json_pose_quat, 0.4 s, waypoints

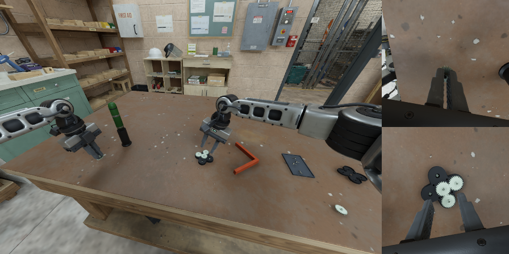R 530 -36 64, 0 24 -97, 46 86 22, 37. L 456 409 61, 0 -20 -98, 97 -23 5, 6. Base. Camera 128 7 448, 82 6 -57, 8 -100 0
{"right": {"position": [0.530, -0.036, 0.064], "rotation": [0.028, -0.234, -0.964, -0.119], "gripper": 0.037}, "left": {"position": [0.456, 0.409, 0.061], "rotation": [0.081, 0.783, 0.613, -0.063], "gripper": 0.006}, "base": [0.000, 0.000, 0.000]}

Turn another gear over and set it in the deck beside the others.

{"right": {"position": [0.495, -0.039, 0.084], "rotation": [0.121, -0.352, -0.882, -0.290]}, "left": {"position": [0.445, 0.314, 0.077], "rotation": [0.222, 0.805, 0.530, -0.144], "gripper": 0.000}}
